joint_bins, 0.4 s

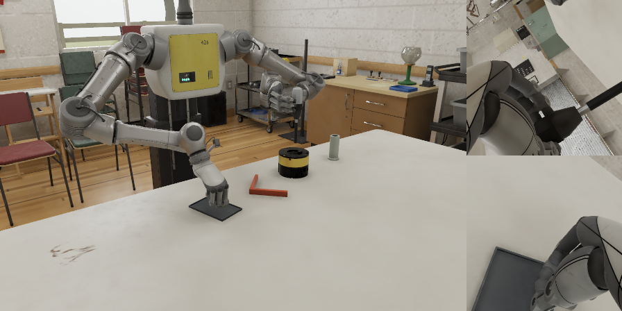R joints 41 55 -74 116 21 -65 85, 577 -193 27, -8 7 -99, 100 1 -7, 0, tips 19 45 123, 20 56 124, 7 49 68, -11 46 60. L joints 26 58 -61 141 -31 -54 -7, 538 153 288, 98 18 -12, -18 98 4, 27, tips 15 -26 134, 26 -70 135, 7 -70 135, -11 -69 132. Torso joints 734. Base. Camera 1480 -739 583, -78 52 -35, 56 83 -2

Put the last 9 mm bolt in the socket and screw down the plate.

118 111 134 133 109 77 176 0 128 128 128 128 128 128 128 128 128 128 128 128 128 128 128 128 128 128 128 30 128 127 128 128 128 128 128 128 128 128 128 128 128 128 128 128
